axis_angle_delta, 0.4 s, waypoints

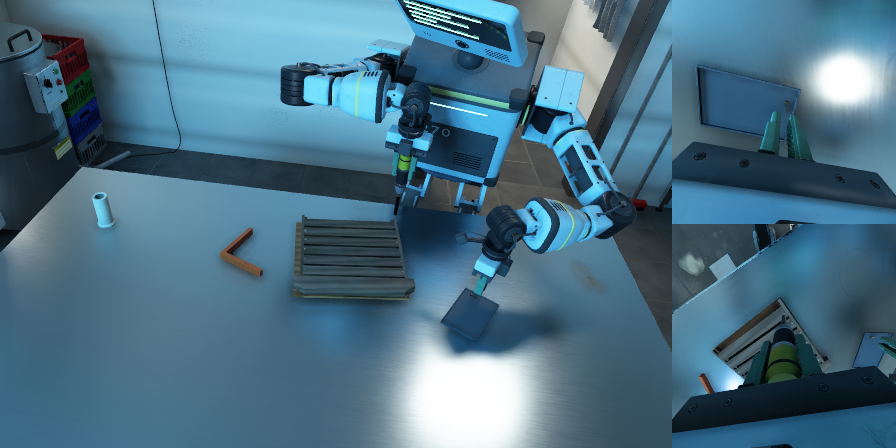R 358 -83 222, -1 0 -100, 0 100 0, 32. L 512 194 45, 0 -2 -100, -97 25 -1, 11. Base. Camera 1493 109 937, -74 -24 -63, -36 93 7

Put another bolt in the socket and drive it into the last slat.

right position: 0.0 0.0 0.1; gripper: 1.5
left position: 0.0 0.2 -0.6; rotation: 0.89 -0.23 -0.41 0.6
base: 0.0 0.0 0.0
